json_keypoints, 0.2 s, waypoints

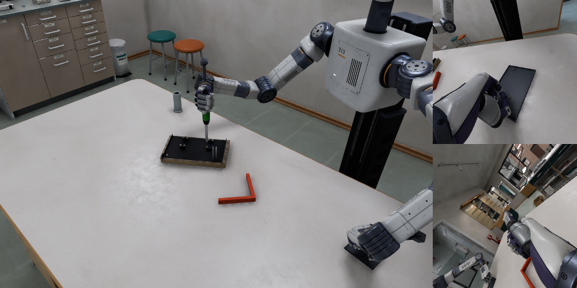R 618 -94 282, -33 94 6, 94 33 4, 0, tips 54 100 78, 22 34 62, 5 29 63, -11 30 68, -28 41 75. L 381 491 16, -22 11 -97, 42 91 1, 0, tips 18 -40 106, 19 -53 107, 6 -44 64, -9 -41 57, -21 -40 52. Base. Camera 1034 867 856, -32 -74 -59, -92 39 0
{"right": {"points": [657.0, -207.4, 275.4, 608.3, -97.5, 281.9, 627.1, -91.0, 282.8], "thumb": [54.1, 100.4, 77.8], "index": [22.3, 34.5, 61.6], "middle": [5.4, 28.9, 62.6], "ring": [-10.7, 30.1, 68.2], "little": [-28.0, 40.8, 74.7]}, "left": {"points": [406.9, 477.9, 132.5, 384.9, 500.0, 16.2, 376.5, 481.8, 16.1], "thumb": [17.7, -39.9, 105.6], "index": [19.0, -52.8, 107.3], "middle": [6.4, -43.6, 64.2], "ring": [-9.5, -41.1, 57.4], "little": [-21.1, -40.0, 52.3]}, "base": [0.0, 0.0, 0.000]}

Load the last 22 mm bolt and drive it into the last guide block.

{"right": {"points": [656.8, -207.3, 276.5, 608.0, -97.3, 282.3, 626.9, -90.8, 283.2], "index": [22.5, 35.5, 60.7], "middle": [5.5, 32.0, 58.7], "ring": [-10.9, 32.2, 64.2], "little": [-28.0, 40.9, 72.7]}, "left": {"points": [406.9, 478.5, 135.1, 384.7, 500.0, 18.7, 376.3, 481.9, 18.7], "thumb": [18.1, -43.4, 103.8], "index": [19.9, -49.6, 105.5], "middle": [6.4, -44.6, 63.1], "ring": [-10.4, -42.1, 56.5], "little": [-20.8, -40.1, 52.3]}}
